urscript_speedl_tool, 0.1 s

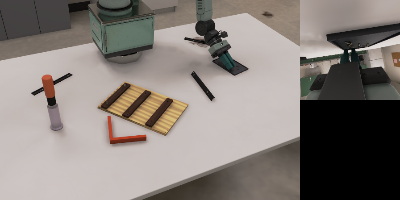R 402 860 1341, 54 58 -61, 75 0 66, 11. Camera 884, 1 63 78, 100 -2 0

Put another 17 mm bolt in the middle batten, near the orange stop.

speedl(in_tool([0.005, 0.007, 0.003, 0.00, 0.00, 0.00]), a=5)
rq_move(225)
